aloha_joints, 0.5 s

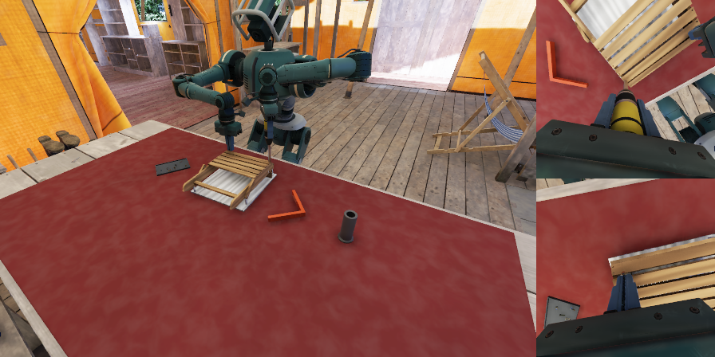R joints 85 9 -91 95 -95 88 -100, 397 39 99, 0 0 -100, -10 99 0, 2. L joints 123 58 -115 121 -74 85 13, 379 238 210, 1 0 -100, -71 -71 0, 34. Torso joints 332. Base. Camera 1087 734 598, -67 -48 -57, -57 82 -2
[2.145, 1.018, -2.000, 2.108, -1.288, 1.490, 0.225, 0.31, 1.478, 0.156, -1.596, 1.655, -1.662, 1.541, -1.745, 0.02, 0.332, 0.000, 0.000, 0.000]

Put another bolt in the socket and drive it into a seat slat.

[2.132, 1.020, -2.010, 2.112, -1.302, 1.477, 0.225, 0.00, 1.466, 0.150, -1.605, 1.617, -1.673, 1.527, -1.774, 0.03, 0.331, 0.000, 0.000, 0.000]
